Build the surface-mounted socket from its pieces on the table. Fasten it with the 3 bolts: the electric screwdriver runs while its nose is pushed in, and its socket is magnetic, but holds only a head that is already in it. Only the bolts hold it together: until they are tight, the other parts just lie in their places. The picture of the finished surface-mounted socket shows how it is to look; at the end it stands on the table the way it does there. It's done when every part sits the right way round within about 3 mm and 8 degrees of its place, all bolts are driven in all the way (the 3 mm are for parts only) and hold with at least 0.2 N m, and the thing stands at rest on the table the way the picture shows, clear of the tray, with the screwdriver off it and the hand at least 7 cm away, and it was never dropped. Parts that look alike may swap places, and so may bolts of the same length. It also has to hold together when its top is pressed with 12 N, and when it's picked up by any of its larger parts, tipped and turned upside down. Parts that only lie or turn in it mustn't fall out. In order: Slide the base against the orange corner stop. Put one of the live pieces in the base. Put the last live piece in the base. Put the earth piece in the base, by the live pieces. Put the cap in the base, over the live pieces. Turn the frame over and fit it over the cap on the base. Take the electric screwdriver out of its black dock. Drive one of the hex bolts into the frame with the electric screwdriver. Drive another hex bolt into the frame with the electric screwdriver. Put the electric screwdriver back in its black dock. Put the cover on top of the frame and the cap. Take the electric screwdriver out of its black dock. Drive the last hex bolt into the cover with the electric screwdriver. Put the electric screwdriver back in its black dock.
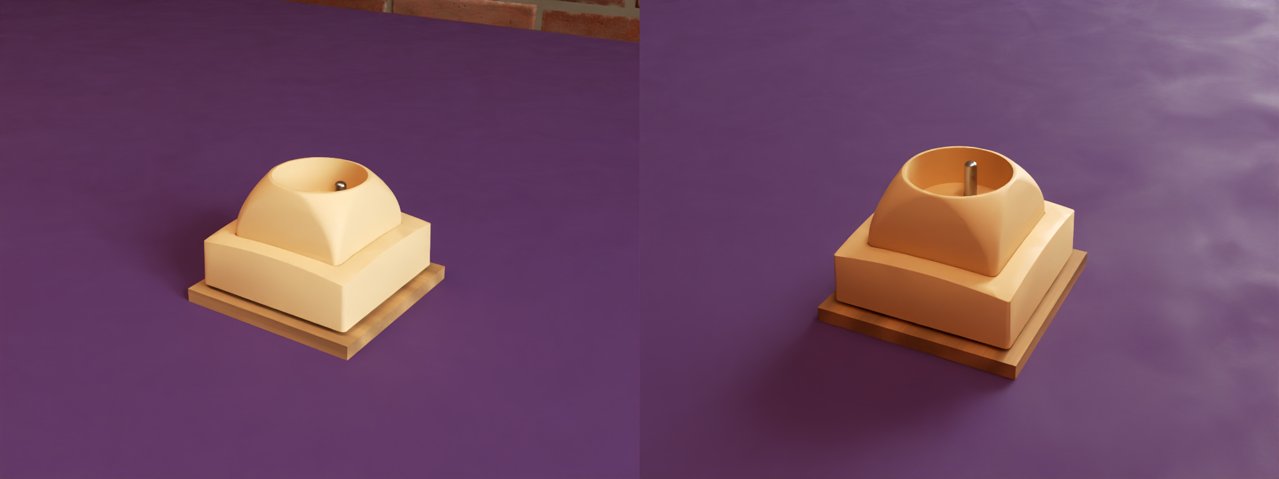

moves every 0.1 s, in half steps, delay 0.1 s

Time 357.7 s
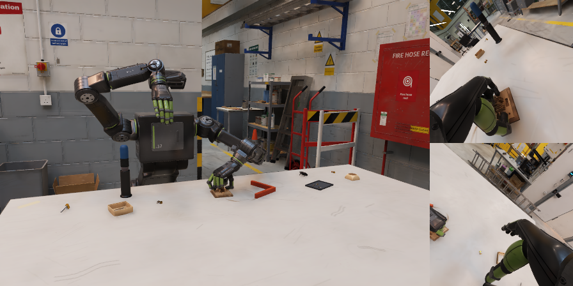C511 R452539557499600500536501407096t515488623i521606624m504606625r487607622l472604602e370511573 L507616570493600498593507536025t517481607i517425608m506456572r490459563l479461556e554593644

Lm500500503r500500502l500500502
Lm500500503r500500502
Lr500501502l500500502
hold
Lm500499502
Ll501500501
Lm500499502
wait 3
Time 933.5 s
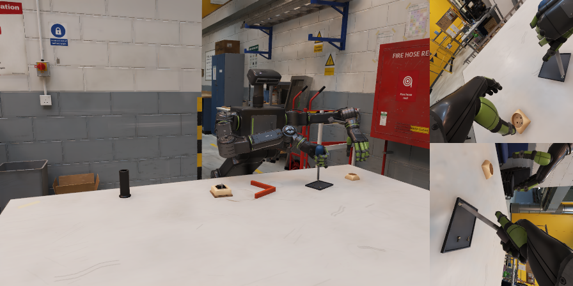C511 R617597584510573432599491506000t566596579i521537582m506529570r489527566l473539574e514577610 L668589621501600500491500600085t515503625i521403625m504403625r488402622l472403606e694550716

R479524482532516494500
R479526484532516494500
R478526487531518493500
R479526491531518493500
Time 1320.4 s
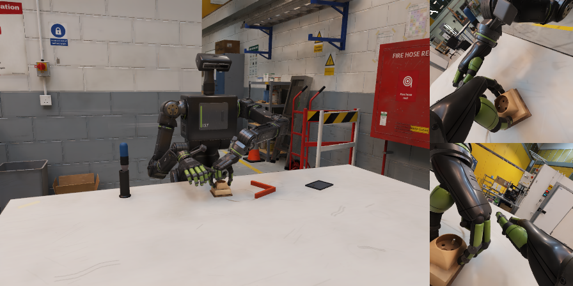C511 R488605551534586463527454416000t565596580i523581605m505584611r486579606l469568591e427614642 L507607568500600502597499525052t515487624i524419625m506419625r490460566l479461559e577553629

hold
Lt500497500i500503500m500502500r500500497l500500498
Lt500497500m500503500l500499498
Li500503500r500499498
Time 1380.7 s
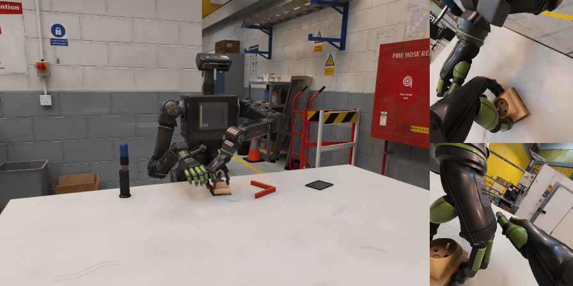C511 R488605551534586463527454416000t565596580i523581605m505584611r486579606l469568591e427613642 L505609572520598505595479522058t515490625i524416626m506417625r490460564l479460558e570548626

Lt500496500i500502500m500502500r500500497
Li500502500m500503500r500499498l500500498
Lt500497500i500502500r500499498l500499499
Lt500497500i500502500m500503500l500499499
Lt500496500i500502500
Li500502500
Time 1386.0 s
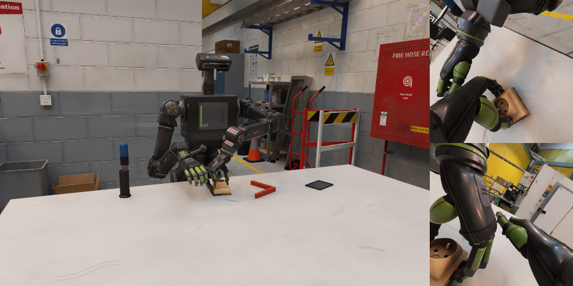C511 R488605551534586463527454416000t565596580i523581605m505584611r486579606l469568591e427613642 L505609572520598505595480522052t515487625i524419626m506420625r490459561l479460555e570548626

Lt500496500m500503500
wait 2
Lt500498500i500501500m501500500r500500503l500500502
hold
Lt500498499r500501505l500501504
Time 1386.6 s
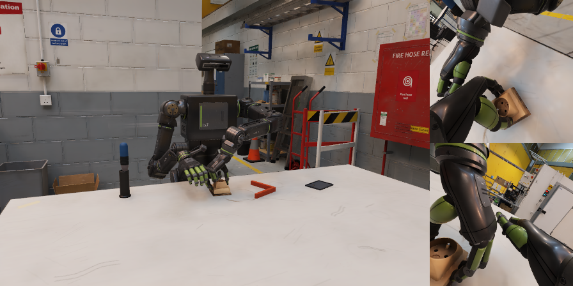C511 R488605551534586463527454416000t565596580i523581605m505584611r486579606l469568591e427613642 L505609572520598505595480522053t515488625i524420626m507420625r490459563l479460557e570548626

Lt500500499i500498499m500497500
Lt500508499i500490499m500489499l500501502
Lt500509500i500488500m500489500
Li500492500m500494500
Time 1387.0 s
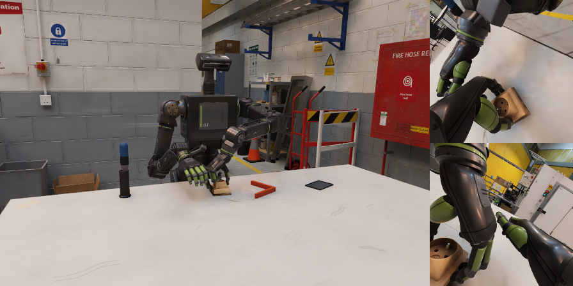C511 R488605551534586463527454416000t565596580i523581605m505584611r486579606l469568591e427613642 L505609572520598505595479522067t515494624i524411625m507411625r490460566l479461559e570548626

Lt500503500i500499500
hold
Lt500499500
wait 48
Lt500494500i500506500m500505500
hold
Li500506500m500505500
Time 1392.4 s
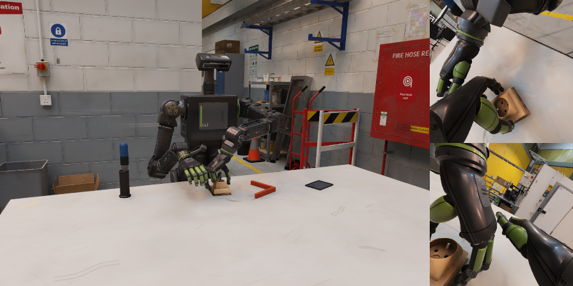C511 R488605551534586463527454416000t565596580i523581605m505584611r486579606l469568591e427613642 L505609572520598505595479522065t515493624i524413625m507412625r490460566l479461559e570548626

Lt500496500i500504500m500505500
Lt500496500m500502500r500500499
Lt500492500i500504500m500503500r500500497l500500497
Lt500494500l501500497
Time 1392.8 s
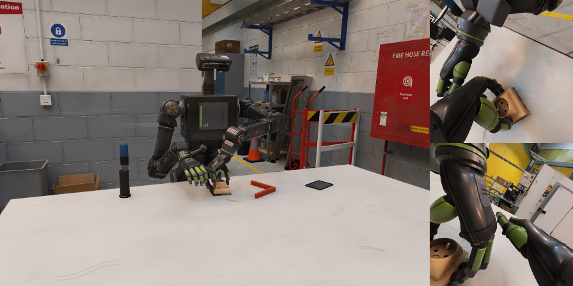C511 R488605551534586463527454416000t565596580i523581605m505584611r486579606l469568591e427613642 L505609572520598505595479522056t515489624i524418625m507417625r490460566l479461559e570548626

Lt500493500i500504500m500503500r500500497
Lt500493499i500504500m500504499r500500497l501499498
Lr500500497l500500498
Li499504500r500500497l500500498
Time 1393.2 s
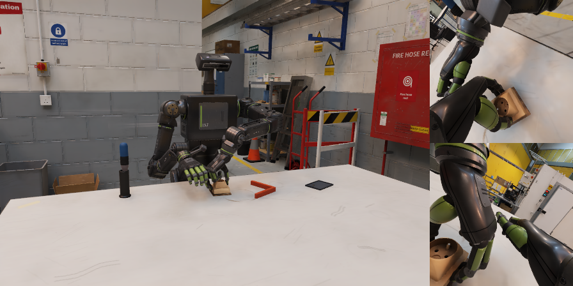C511 R488605551534586463527454416000t565596580i523581605m505584611r486579606l469568591e427613642 L505609572520598505595479522053t515487624i524419625m507418625r490460562l479460556e570548626

Ll500500498
Lr500499498l500499498
Li500504500
Lr500499499l500499499
Lr500499499l500499499
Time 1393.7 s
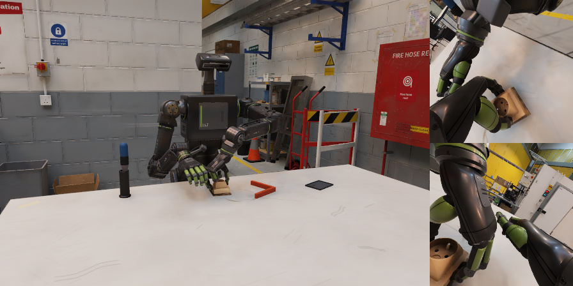C511 R488605551534586463527454416000t565596580i523581605m505584611r486579606l469568591e427613642 L505609572520598505595480522054t515487624i524419625m507418625r490458558l479459552e570548626

hold
Lr500499499
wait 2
Lt501492500i500505500
Lt501493500
hold
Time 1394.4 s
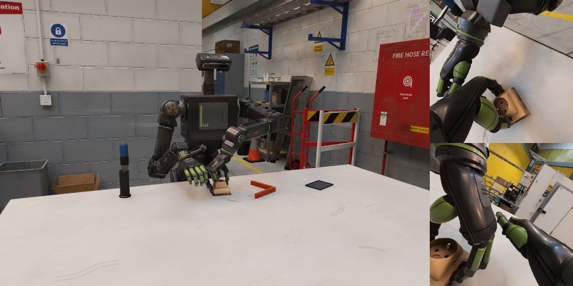C511 R488605551534586463527454416000t565596580i523581605m505584611r486579606l469568591e427613642 L505609572520598505595480522052t515486624i524419626m507419625r490458557l479459552e570548626

hold
hold
Lm499503500
hold
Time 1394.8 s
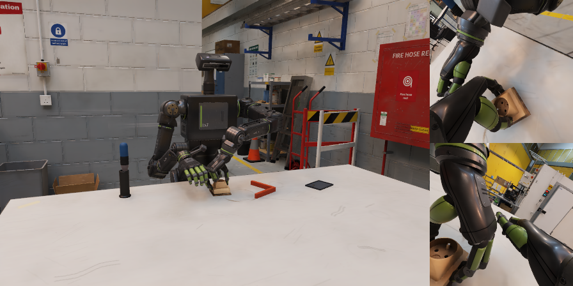C511 R488605551534586463527454416000t565596580i523581605m505584611r486579606l469568591e427613642 L505609572520598505595480522052t515486624i524419626m507420625r490458557l479459552e570548626

hold
Lt500492499m500502500
Li499505499
hold
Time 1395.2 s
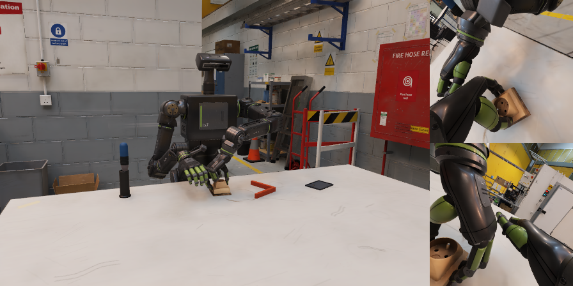C511 R488605551534586463527454416000t565596580i523581605m505584611r486579606l469568591e427613642 L505609572520598505595480522051t515486624i524420625m506420625r490458557l479459552e570548626

Lm500502500
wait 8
Lt500492500
hold
Lm501503499
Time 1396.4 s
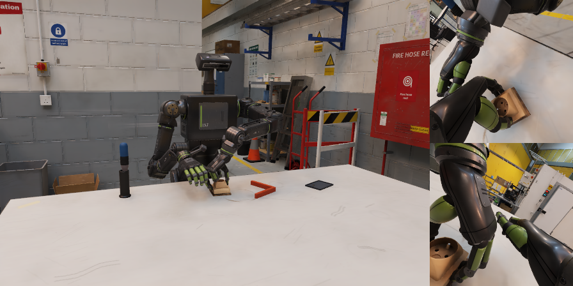C511 R488605551534586463527454416000t565596580i523581605m505584611r486579606l469568591e427613642 L505609572520598505595480522053t515487625i524419625m506420625r490458557l479459552e570548626

Lt500491499
hold
hold
hold
hold
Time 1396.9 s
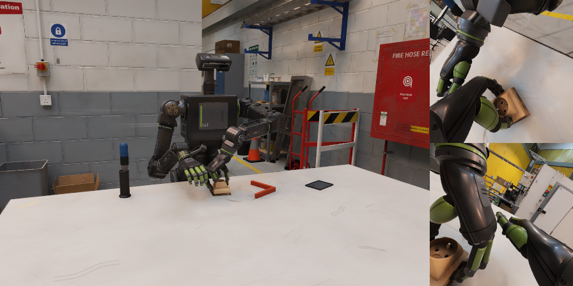C511 R488605551534586463527454416000t565596580i523581605m505584611r486579606l469568591e427613642 L505609572520598505595480522053t515487624i524419625m507420625r490458557l479459552e570548626

hold
hold
hold
hold
hold
hold
Lm499503500
hold
hold
Lt501491499
Lm500503499
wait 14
Lt502491500
hold
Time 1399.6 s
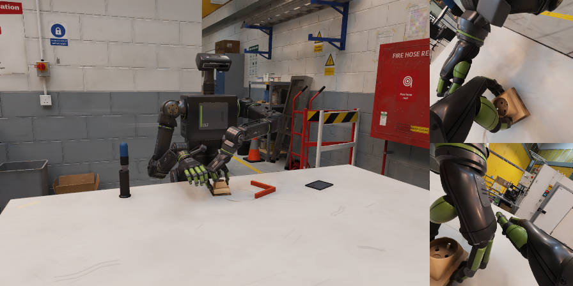C511 R488605551534586463527454416000t565596580i523581605m505584611r486579606l469568591e427613642 L505609572520598505595480522053t515488624i524419625m506420625r490458557l479459552e570548626

hold
Lt501491499
hold
Lt500492499
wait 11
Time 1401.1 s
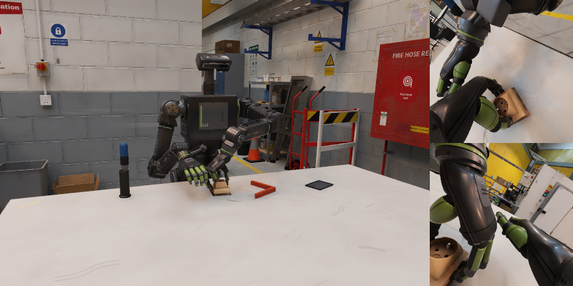C511 R488605551534586463527454416000t565596580i523581605m505584611r486579606l469568591e427613642 L505609572520598505595479522052t515487624i524420625m506420625r490458557l479459552e570548626

hold
hold
hold
hold
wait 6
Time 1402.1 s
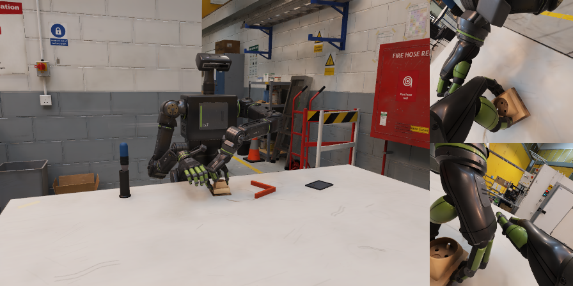C511 R488605551534586463527454416000t565596580i523581605m505584611r486579606l469568591e427613642 L505609572520598505595479522052t515487624i524420625m506420625r490458557l479459552e570548626

hold
Lt500492499
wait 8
Lt500495500i500503500m500502500
Lt500499500i500501500m500501500
Lt500502500i500498500m500498500
Lt500503500i500496500m500496500
Lt500507500i500493500m500493500r500500501l500500501
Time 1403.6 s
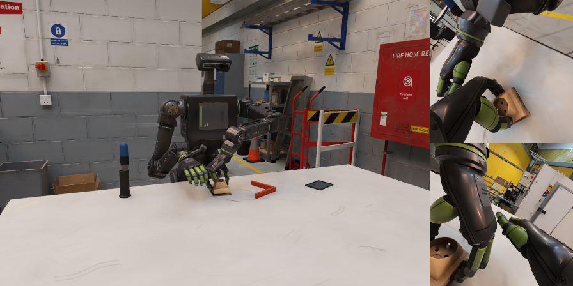C511 R488605551534586463527454416000t565596580i523581605m505584611r486579606l469568591e427613642 L505609572520598505595479522055t515488624i524418625m506419625r490458557l479459552e570548626

Lt500507500i500494500m500494500r500501504l500501504
Lt500505500r500502506l500502505
Li500499500m500498500r500502506l500502505
Lr500501505
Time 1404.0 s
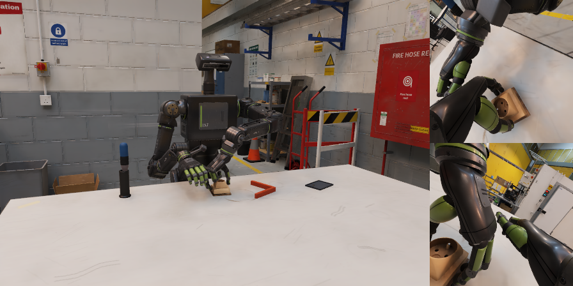C511 R488605551534586463527454416000t565596580i523581605m505584611r486579606l469568591e427613642 L505609572520598505595479522068t515495624i524412625m506413625r490459562l479460556e570548626

Ll500500502
Lt500499500
Ll500500501
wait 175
L501492502
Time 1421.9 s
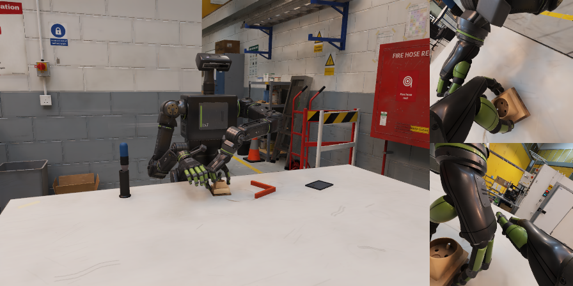C511 R488605551534586463527454416000t565596580i523581605m505584611r486579606l469568591e427613642 L505609572520598505595479522068t515495624i524412625m506412625r490460566l479461559e570548626

L501486502t500497500i500504500m500503500
L496476501t501491500i500505500m500504500
L494468500t501479498i499511500m500510499r500500497l500500498
L496462501499502503500t502466494i499517499m500517497
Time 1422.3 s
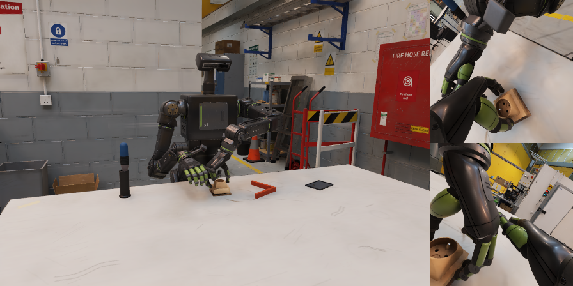C511 R488605551534586463527454416000t565596580i523581605m505584611r486579606l469568591e427613642 L504605571520598505595479522055t516487624i524417625m506417625r490460565l479461559e570546625

L503464503498502505500t503462490i499520497m499519496r500500497l501500497
L511474507496500508500t503468488i499521495m499520495r500500497l501499497
L515482505497500510500t503475489i498520495m499519495r500500497
L513492506499502509500i499515496m500515496r500500497l500500498
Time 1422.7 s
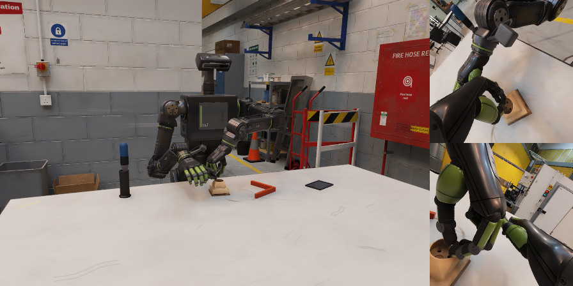C511 R488605551534586463527454416000t565596580i523581605m505584611r486579606l469568591e427613642 L505599572515599503596485522000t518447614i522440622m505442619r490460561l479460555e574544627

L508498505t501492497m500509499r500500497l500500498
L503500503499500503500t497526510i501493503m501488507r500500503l500501502
Lm501486507
hold
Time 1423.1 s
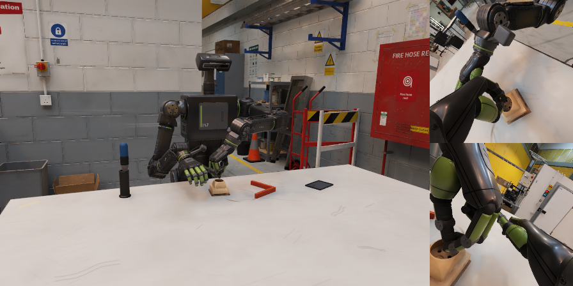C511 R488605551534586463527454416000t565596580i523581605m505584611r486579606l469568591e427613642 L506599572512599503597487522011t516463622i523437625m506438624r490460562l479461556e576546628

Lr500500502l500500502
Lr500500502
Lr500500502l500500502
Lr500500502l500500502
hold
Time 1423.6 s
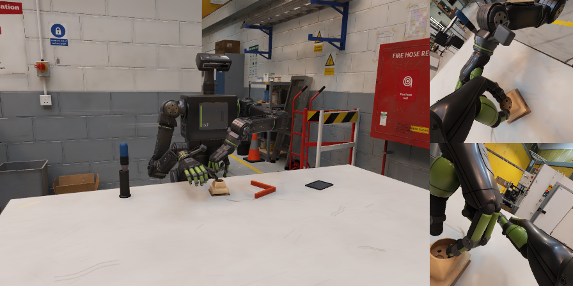C511 R488605551534586463527454416000t565596580i523581605m505584611r486579606l469568591e427613642 L506599572512599503597487522024t515473624i523434626m506434625r490460565l479461559e576545628

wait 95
L501500504500500504500
L501500502497502510500
L498500501495502517500
L496502501496502518500
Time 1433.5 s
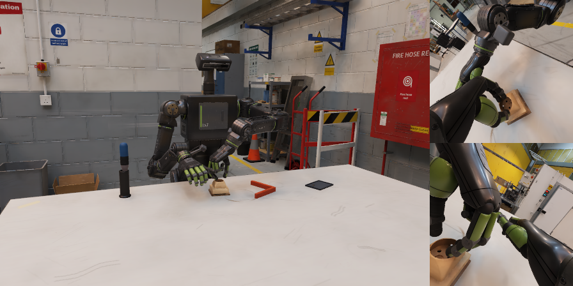C511 R488605551534586463527454416000t565596580i523581605m505584611r486579606l469568591e427613642 L506600572507600501597492521024t515473624i523434626m506434625r490460566l479461560e578548629

L498502501497502516500
L499500503498502511500
L499498503498500507500
hold
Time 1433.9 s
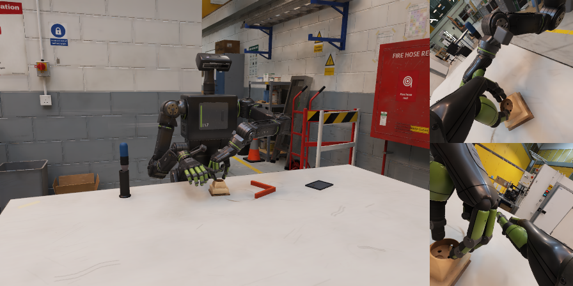C511 R488605551534587463527454416000t565596580i523581605m505584611r486579606l469568591e427613642 L505600572497600499598503520024t515473624i523434626m506434625r490460566l479461560e580552630

hold
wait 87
L501500502
L503502503e502496499
L501502504
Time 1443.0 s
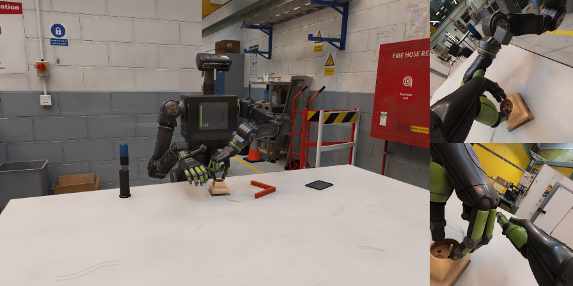C511 R488605551534587463527454416000t565596580i523581605m505584611r486579606l469568591e427614642 L505601572496600499598504520024t515473624i523434626m506434625r490460566l479461560e580552631

L501502502
hold
L501502502
L501498502
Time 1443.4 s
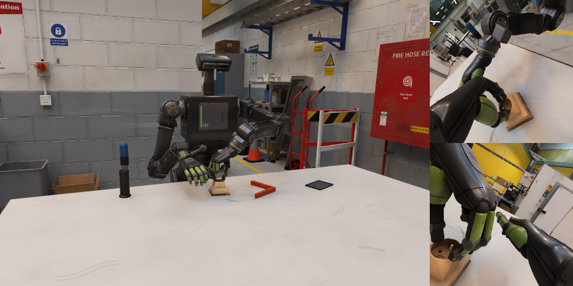C511 R488605551534586463527454416000t565596580i523581605m505584611r486579606l469568591e427614642 L505601572496600499598504520024t515473624i523434626m506434625r490460566l479461560e580552630

hold
hold
hold
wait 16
Lt500499499
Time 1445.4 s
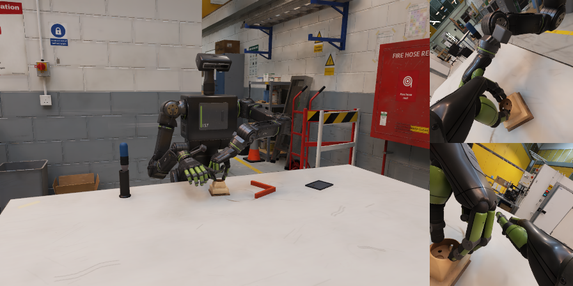C511 R488605551534586463527454416000t565596580i523581605m505584611r486579606l469568591e427614642 L505601572496600499598504520024t515473624i523434626m506434625r490460566l479461560e580552630

hold
hold
Lt500500501
hold
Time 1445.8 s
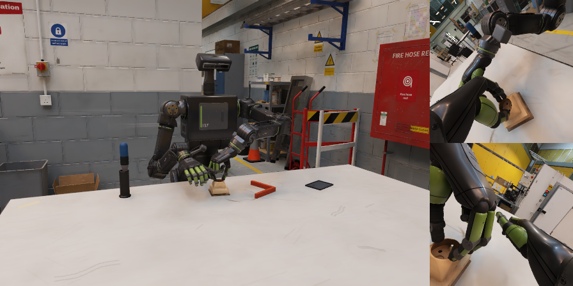C511 R488605551534586463527454416000t565596580i523581605m505584611r486579606l469568591e427614642 L505601572496600499598504520023t515472624i523434626m506434625r491460566l479461560e580552630

hold
hold
hold
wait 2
Lt500500499
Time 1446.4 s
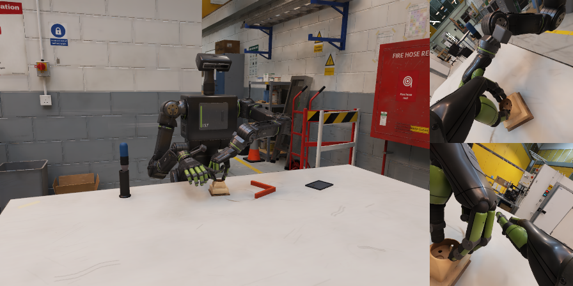C511 R488605551534586463527454416000t565596580i523581605m505584611r486579606l469568591e427614642 L505601572496600499598504520024t515473625i523434626m506434625r491460566l479461560e580552630

hold
hold
hold
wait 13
L501498502499500498500
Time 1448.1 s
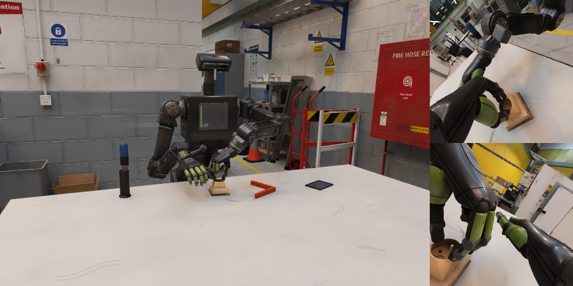C511 R488605551534586463527454416000t565596580i523581605m505584611r486579606l469568591e427614642 L505601572496600499598504520024t515473624i523434626m506434625r491460566l479461560e580552630

L501498502500500496500
L499498503500500494500
L499500503502500493500
hold
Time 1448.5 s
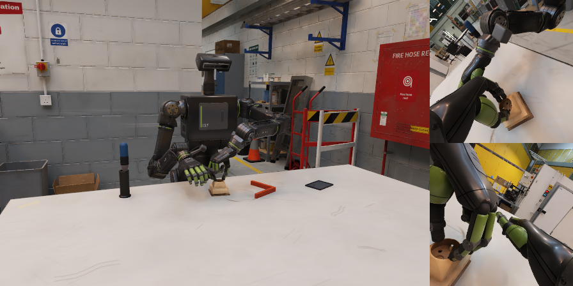C511 R488605551534586463527454416000t565596580i523581605m505584611r486579606l469568591e427614642 L505601572500600500598500520024t515473624i523434626m506434625r491460566l479461560e579550630

L501502502m500499500
hold
hold
L501502502
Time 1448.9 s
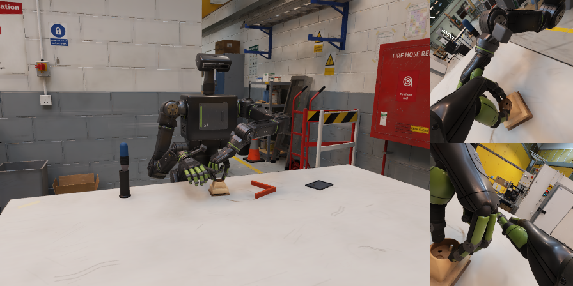C511 R488605551534586463527454416000t565596580i523581605m505584611r486579606l469568591e427614642 L505602572501600500598499520024t515473624i523434626m506434625r491460566l479461560e579550629

hold
Li501500500
Lt500500501
Lm499498502
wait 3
Lm501497501
hold
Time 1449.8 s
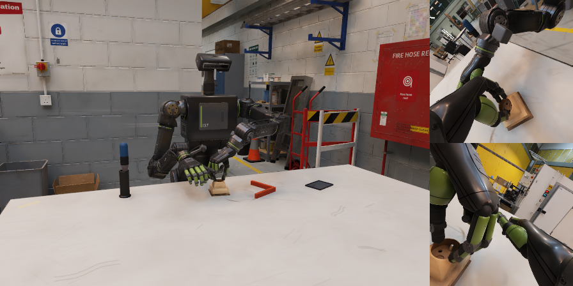C511 R488605551534586463527454416000t565596580i523581605m505584611r486579606l469568591e427614642 L505601572501600500598499520024t515473625i524434626m506435625r491460566l479461560e579550629

hold
Lm500496502
hold
Lt500500499
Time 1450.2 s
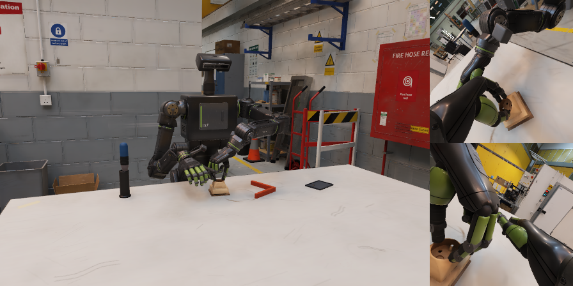C511 R488605551534586463527454416000t565596580i523581605m505584611r486579606l469568591e427614642 L505601572501600500598499520024t515473625i524434626m506434625r491460566l479461560e579550629

hold
hold
hold
hold
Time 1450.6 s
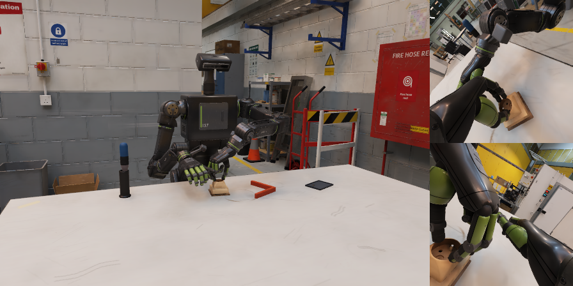C511 R488605551534586463527454416000t565596580i523581605m505584611r486579606l469568591e427614642 L505601572501600500598499520024t515473624i524434626m506434625r491460566l479461560e579550629

hold
Lm501497501
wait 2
Lt500500501m500497501
hold
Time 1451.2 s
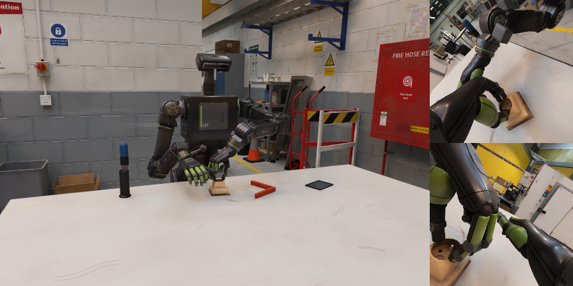C511 R488605551534586463527454416000t565596580i523581605m505584611r486579606l469568591e427614642 L505601572501600500598499520024t515473624i524434626m507433625r491460566l479461560e579550629

hold
hold
hold
hold
hold
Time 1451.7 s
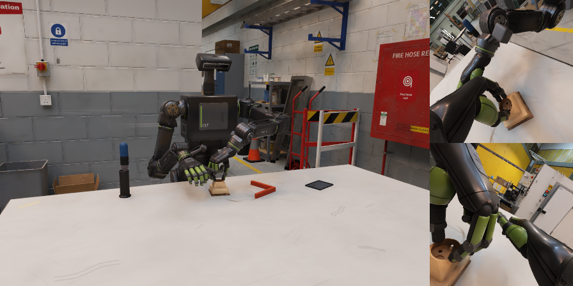C511 R488605551534586463527454416000t565596580i523581605m505584611r486579606l469568591e427614642 L505601572501600500598499520024t515473625i524434626m506433625r491460566l479461560e579550629

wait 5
Lt500501500
Lt500501499
Lm500498502
hold
hold
Lm499498501
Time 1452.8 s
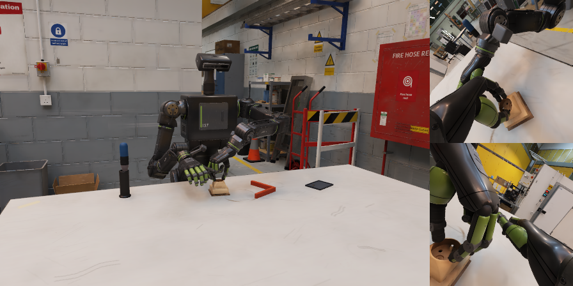C511 R488605551534586463527454416000t565596580i523581605m505584611r486579606l469568591e427614642 L505601572501600500598499520025t515473624i524434626m506433626r491460566l479461560e578550629

Lt500499501
hold
hold
Lm500497501
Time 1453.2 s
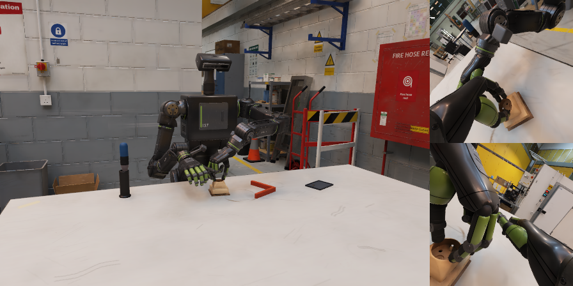C511 R488605551534586463527454416000t565596580i523581605m505584611r486579606l469568591e427614642 L505601572501600500598499520024t515473625i524434626m506434625r491460566l479461560e579550629

hold
Lm501497501
L503502501499498498500t500500499
L503502501499494498500
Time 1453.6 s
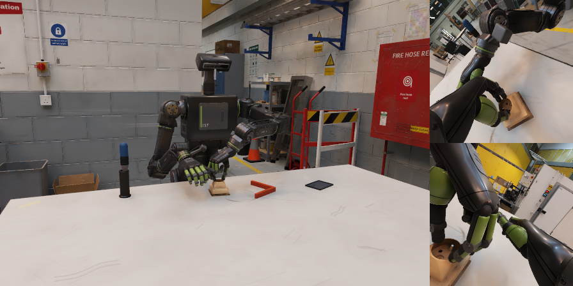C511 R488605551534586463527454416000t565596580i523581605m505584611r486579606l469568591e427614642 L505601572501600500598499521024t515472625i524434626m506433625r491460566l479461560e579550629

L503502501500492500500
L503502503500492500500m500498501
Lm500499501
L501500502500502500500t500500501
